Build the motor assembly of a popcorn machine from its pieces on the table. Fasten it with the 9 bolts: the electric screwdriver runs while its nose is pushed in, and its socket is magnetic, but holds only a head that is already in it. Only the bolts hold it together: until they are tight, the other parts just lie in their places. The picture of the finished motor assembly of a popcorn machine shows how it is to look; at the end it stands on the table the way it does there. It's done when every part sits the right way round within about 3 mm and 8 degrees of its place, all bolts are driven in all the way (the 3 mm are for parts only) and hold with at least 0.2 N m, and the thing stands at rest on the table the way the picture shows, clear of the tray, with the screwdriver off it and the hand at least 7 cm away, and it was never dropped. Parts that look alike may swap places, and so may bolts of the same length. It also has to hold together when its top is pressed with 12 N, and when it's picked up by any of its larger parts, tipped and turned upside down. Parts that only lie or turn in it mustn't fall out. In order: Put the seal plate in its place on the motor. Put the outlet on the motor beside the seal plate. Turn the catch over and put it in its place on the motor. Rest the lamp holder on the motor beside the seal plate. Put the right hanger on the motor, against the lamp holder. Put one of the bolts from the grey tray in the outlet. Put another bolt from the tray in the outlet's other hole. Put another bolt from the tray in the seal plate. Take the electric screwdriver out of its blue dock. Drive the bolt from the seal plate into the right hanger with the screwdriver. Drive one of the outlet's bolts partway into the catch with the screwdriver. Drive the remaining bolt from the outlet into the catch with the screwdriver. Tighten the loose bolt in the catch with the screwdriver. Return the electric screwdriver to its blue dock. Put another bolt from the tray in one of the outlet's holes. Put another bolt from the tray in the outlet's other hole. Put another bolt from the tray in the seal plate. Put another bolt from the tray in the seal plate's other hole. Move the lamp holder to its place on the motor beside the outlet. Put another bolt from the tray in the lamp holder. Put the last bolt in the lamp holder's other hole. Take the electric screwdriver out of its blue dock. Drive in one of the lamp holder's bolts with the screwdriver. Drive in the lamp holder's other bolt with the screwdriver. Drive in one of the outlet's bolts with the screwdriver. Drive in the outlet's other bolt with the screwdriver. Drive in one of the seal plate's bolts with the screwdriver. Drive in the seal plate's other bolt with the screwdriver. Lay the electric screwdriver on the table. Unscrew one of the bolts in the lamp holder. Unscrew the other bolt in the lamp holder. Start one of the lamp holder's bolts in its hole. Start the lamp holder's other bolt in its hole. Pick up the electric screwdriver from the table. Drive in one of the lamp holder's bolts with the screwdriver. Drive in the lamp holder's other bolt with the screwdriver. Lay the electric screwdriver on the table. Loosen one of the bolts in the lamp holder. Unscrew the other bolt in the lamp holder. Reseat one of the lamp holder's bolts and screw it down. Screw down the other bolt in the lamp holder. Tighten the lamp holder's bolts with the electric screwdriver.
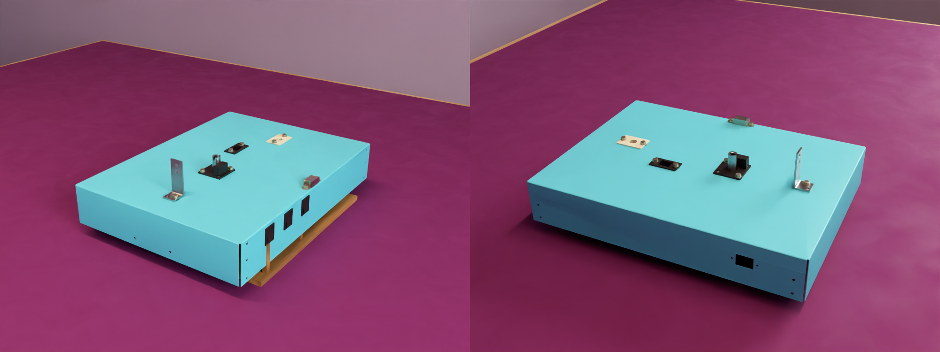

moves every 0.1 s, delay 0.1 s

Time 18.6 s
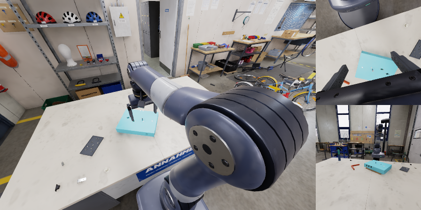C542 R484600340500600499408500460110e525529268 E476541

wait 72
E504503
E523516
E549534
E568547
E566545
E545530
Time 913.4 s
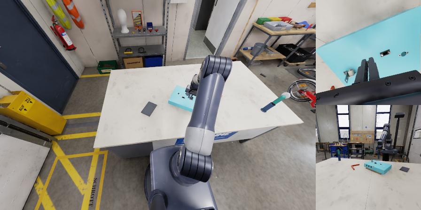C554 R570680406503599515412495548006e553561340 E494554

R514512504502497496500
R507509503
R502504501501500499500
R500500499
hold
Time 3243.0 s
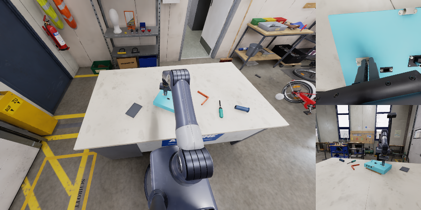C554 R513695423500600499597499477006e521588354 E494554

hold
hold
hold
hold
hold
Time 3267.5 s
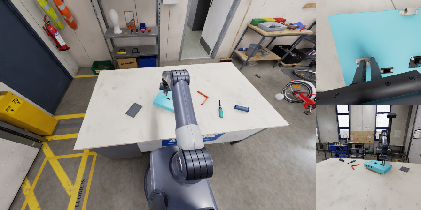C554 R513695424500600499598500478013e521589355 E494554

R502504499
R502503499
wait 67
R501502499
R501500499
R501499498
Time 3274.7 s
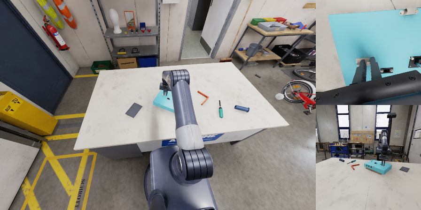C554 R513695424500600499598499478013e521589354 E494554

R501498498
hold
hold
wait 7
R500499499500500500503
hold
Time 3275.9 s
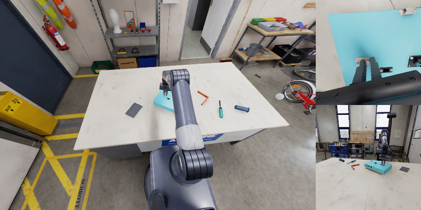C554 R513695423501600499598499478013e521588354 E494554

R501499500500502500500
R501499500500517500496
R500499499501537500500
R500499499501548500500
R500499499500550500500
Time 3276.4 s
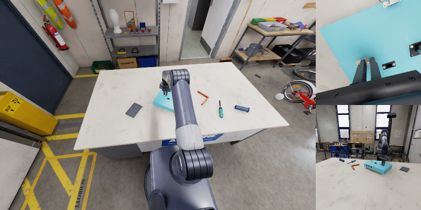C554 R513695423501600499577499436012e521588354 E494554

R501499499500550500500
R500499499500549500500
R500499499500550500500
R501499499500550500500
R501499500500549500500
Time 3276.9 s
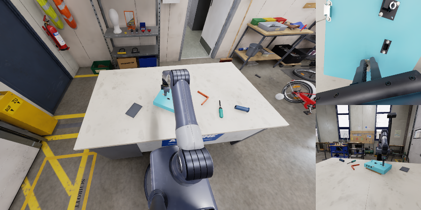C554 R513695423500600499502499400012e521588354 E494554

R501499500500549500500
R500500499500550500500
R500499499501550500500
R500499499501550500500
R500499499500550500500
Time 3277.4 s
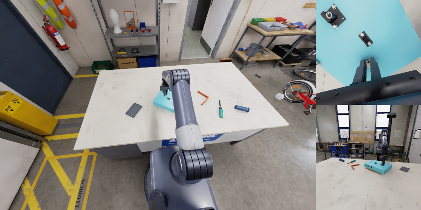C554 R513695423500600499415499448012e521588354 E494554

R500500499500550501500
R500499499500549501500
R500499499500551500500
R500499500500551500500
R500499500500549500500
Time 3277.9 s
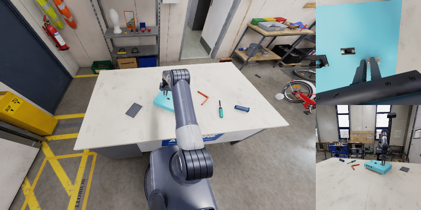C554 R513695423499600500405500532012e521588354 E494554

R501499499500549500500
R501499499500550500500
R501499499500548500500
R501500499500533500500
R500500499500512500500
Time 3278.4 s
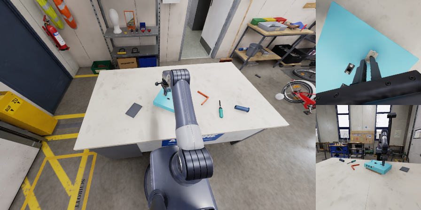C554 R513695423500600500466500594012e521588354 E494554

R500499499
hold
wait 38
R501500499
hold
hold
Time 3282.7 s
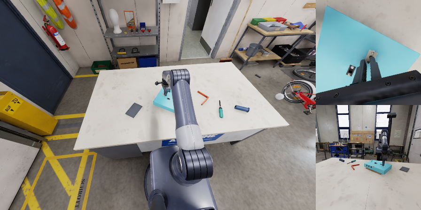C554 R513695423500600500471500596012e521588354 E494554

R501499499
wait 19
R500499499500500500488
hold
hold
hold
hold
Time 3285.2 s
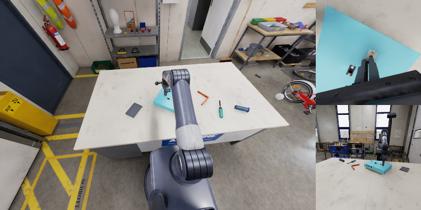C554 R513695423500600500471500596006e521588354 E494554

hold
hold
hold
hold
hold
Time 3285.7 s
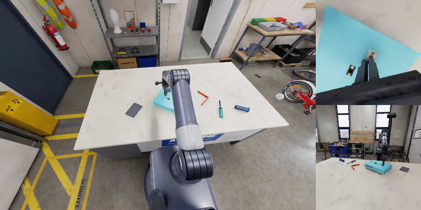C554 R513695423500600500471500596006e521588354 E494554

hold
hold
R501499499500495500500
R501499499500477500500
R501499499500459500500
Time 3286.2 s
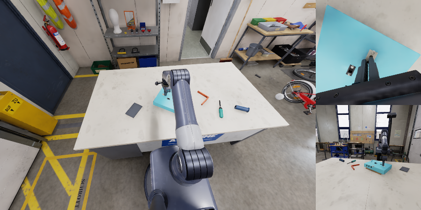C554 R513695423500600500463500593006e521588354 E494554

R501499499500452500500
R501499499500450500500
R501499499500450500500
R501499499500451500500
R501499499500451501500
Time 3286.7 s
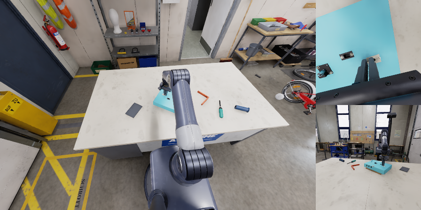C554 R513695423500600500407500536006e521588354 E494554

R502499499500450501500
R502499499500450500500
R502499499500450499500
R501499499500451499500
R501499499500451500500
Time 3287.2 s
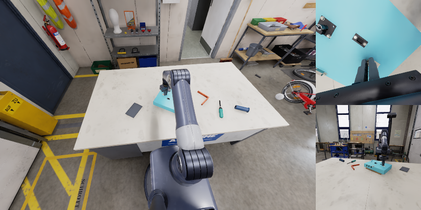C554 R513695423499600499422499437006e521588354 E494554

R501499499500451500500
R501498499500450500500
R501498499500449500500
R501498499500449500500
R502498499500450499500
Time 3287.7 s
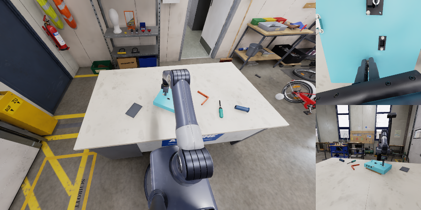C554 R517693421499600499506499400006e525586352 E494554

R502498499500450499500
R502499499500451500500
R502499499500451500500
R502499499500450500500
R502499499500454499500
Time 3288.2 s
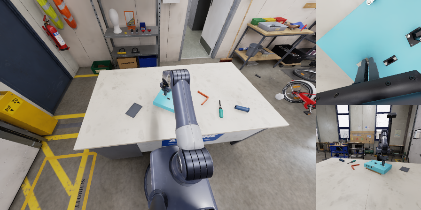C554 R517693421500600499585499447006e525586352 E494554

R502499499500474499500
R502499499500492500500
hold
hold
hold
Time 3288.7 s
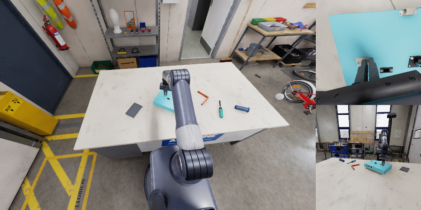C554 R513695423500600499597500478006e521588354 E494554

hold
R502499499500501499515
R502499499500501499507
hold
hold
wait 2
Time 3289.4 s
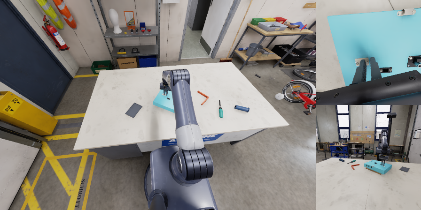C554 R513695423501600499597499477013e521588354 E494554

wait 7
R500500499
R500501498
R500501498
R500501499
hold
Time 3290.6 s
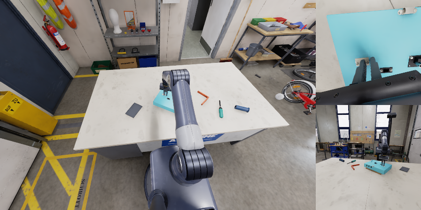C554 R513695423501600499597499477013e521588354 E494554

R500502500
hold
hold
hold
hold
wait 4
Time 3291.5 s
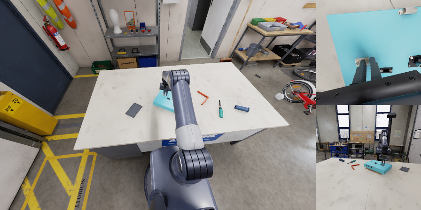C554 R513695423501600499597499477013e521589354 E494554

hold
hold
hold
hold
hold
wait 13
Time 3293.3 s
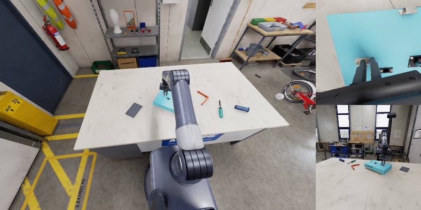C554 R513695423501600499597499477013e521589354 E494554

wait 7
R500504500501500501500
R500506500501500502500
R500509500501500502500
R500512500501500502500
R500513500499500502500
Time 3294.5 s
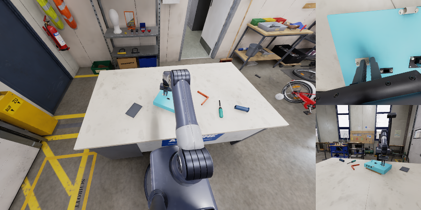C554 R513696424497600500597503477013e522588354 E494554

R500513500498500501500
R500513499501500499500
R500513499504500497500
R500513499502500499500
R500513499498500501500
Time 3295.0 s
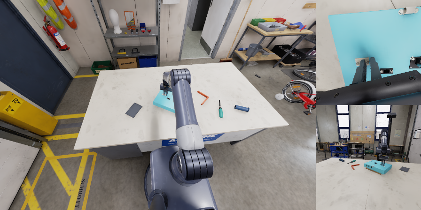C554 R513696424498600503597503477012e521587354 E494554

hold
hold
hold
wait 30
R500512499499500499500
R500512499499500497500
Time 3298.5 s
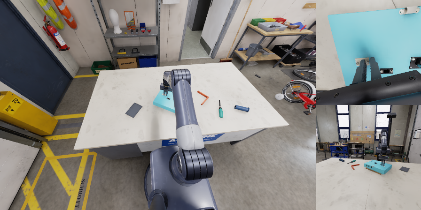C554 R513695424497600501597503477012e522588355 E494554

R500512499498500495500
R500513499497500495500
R500513499497500496500
R500513499497500499500
hold
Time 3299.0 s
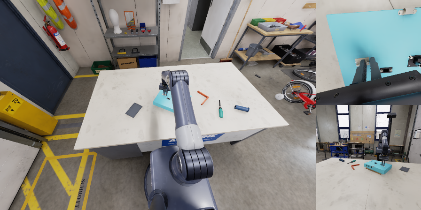C554 R513695424503600498597497478012e520590355 E494554

R500513499502500498500
R500513499504500497500
R500513499500500499500
R500513499497500500500
hold
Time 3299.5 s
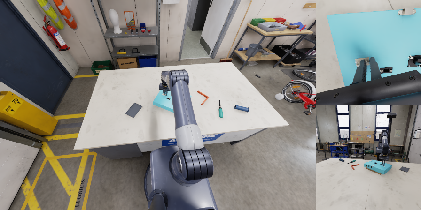C554 R513695424503600498597496478012e520590355 E494554

hold
hold
hold
hold
hold
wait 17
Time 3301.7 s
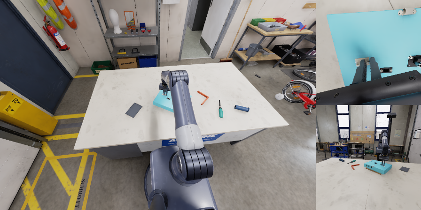C554 R513695424503600498597496478012e520590355 E494554

hold
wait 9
R500513498500500501500
R500514498501500503500
R500514498501501503500
R500513499501501503500
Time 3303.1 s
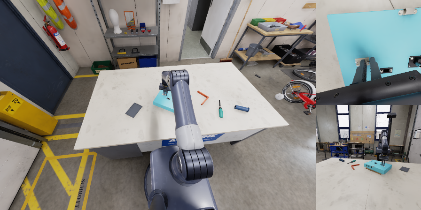C554 R513695424500600500597500478013e521589355 E494554

R500513499499500503500
R500513499497500502500
R500513499499500500500
R500513499504500498500
hold
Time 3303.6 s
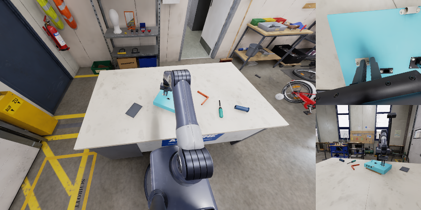C554 R513695424496600500597503478013e522589355 E494554

R499513499499500500500
hold
hold
R500513499499500500500
hold
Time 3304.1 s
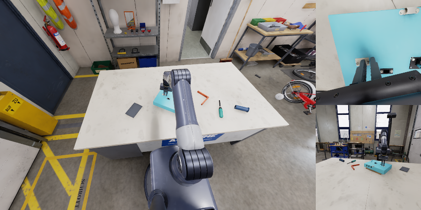C554 R513695424497600502597503478013e522588354 E494554

hold
hold
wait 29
R500513499499501499500
R500513499498501497500
R500513499498500496500
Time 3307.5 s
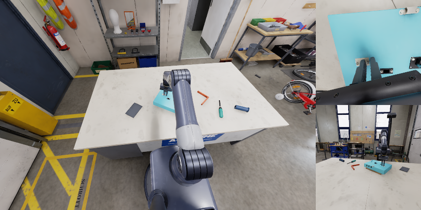C554 R513695424498600500597503477013e522588355 E494554

hold
R500513499
hold
hold
hold
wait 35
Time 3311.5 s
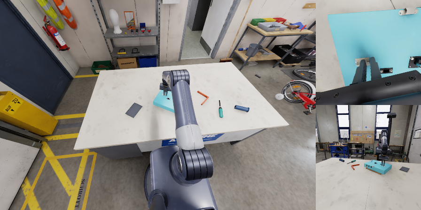C554 R513695424500600500597500478013e521589355 E494554

hold
hold
hold
hold
hold
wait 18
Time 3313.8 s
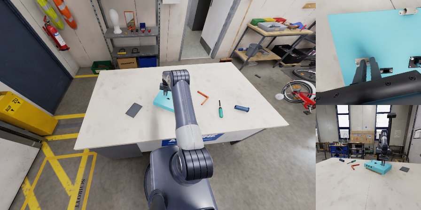C554 R513695424500600500597500478013e521589355 E494554

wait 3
R500513499499500498500
R500513498498501497500
R500513498498501497500
hold
R499513498499500500500
R499513498498500503500
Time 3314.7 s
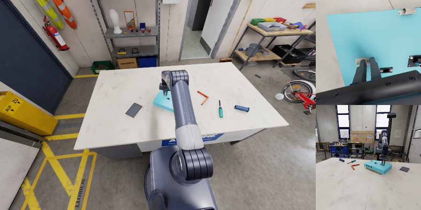C554 R513695424503600498597497477012e520590355 E494554

R499513498499500504500
R500513498502500503500
R500513498503500502500
hold
R499513498500500498500
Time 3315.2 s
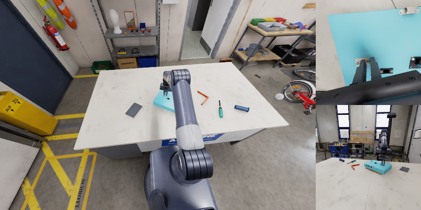C554 R513695424497600501597503477013e522588355 E494554

R499513498500500496500
R499513498500500496500
R499513498498500498500
R500511498497500500500
R500508498
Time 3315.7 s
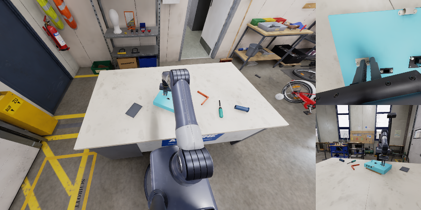C554 R513695424501600501597499477012e520588355 E494554

R500505499498500500500
R500502499
R499499499
R499497499
R500496499
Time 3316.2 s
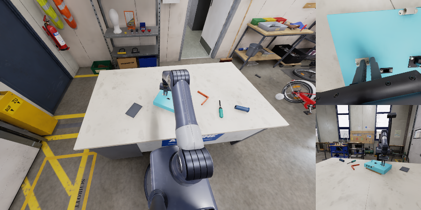C554 R513695423501600499597499477013e520588354 E494554

hold
hold
hold
hold
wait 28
R500499499501500500487
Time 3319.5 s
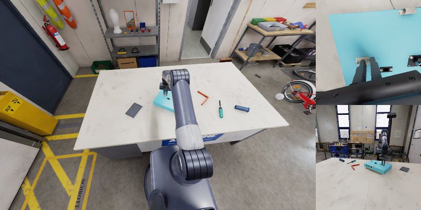C554 R513694423501600499597499477013e521588354 E494554

hold
R500499499500500500500
hold
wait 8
R501500499
R501500499500502500500
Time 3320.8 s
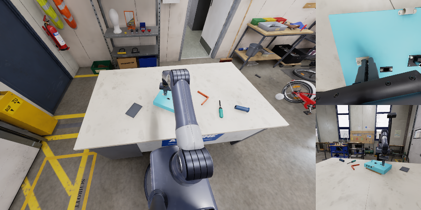C554 R513694423501600499597499477005e521588354 E494554

R501500499500519500500
R501500499500539500500
R501500499500548500500
R500501499500549500500
R500501499500549500500
